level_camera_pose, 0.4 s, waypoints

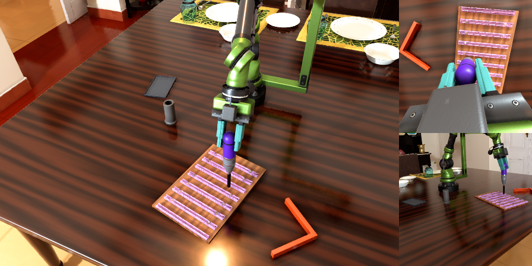R 50 614 625, -12 94 -33, -93 1 37, 35. Camera 819, -3 68 74, 100 4 0
R512653406488594467407501537035

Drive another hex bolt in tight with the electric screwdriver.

R509655409497588452408516535000
